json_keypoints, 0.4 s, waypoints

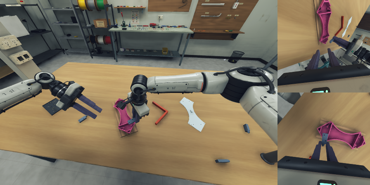R 432 16 75, 4 8 -100, 87 49 7, 21. L 422 216 148, -23 -74 -63, 38 -66 64, 36. Base. Head 0 44. Camera 152 0 554, 72 0 -69, 0 -100 0
{"right": {"points": [428.2, 6.2, 194.9, 414.8, 5.7, 74.0, 450.2, 25.8, 76.8]}, "left": {"points": [449.6, 305.2, 223.2, 433.0, 197.7, 165.5, 411.8, 234.6, 129.6]}, "base": [0.0, 0.0, 0.000], "head": [-0.002, 0.766]}

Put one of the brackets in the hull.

{"right": {"points": [437.1, 6.0, 168.5, 423.1, 0.9, 48.4, 452.1, 11.6, 48.6]}, "left": {"points": [455.2, 328.6, 223.8, 459.7, 236.8, 141.8, 418.1, 268.6, 122.8]}, "base": [-0.2, 0.0, 0.000]}
